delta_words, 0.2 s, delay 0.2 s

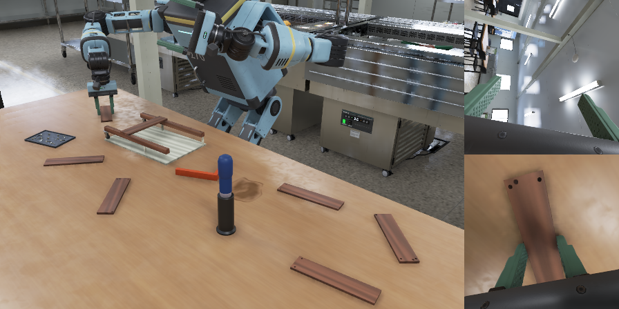R -519 606 1632, 0 100 0, -96 0 -29, 42. L -176 181 1176, -95 -31 -6, 31 -95 -1, 110. Base. Camera 619, 0 44 90, 100 0 0

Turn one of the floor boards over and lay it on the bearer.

R right 0 close 6 L left 26 down 35 away 56 tipnear 39 cw 7 tipleft 5 B500500500
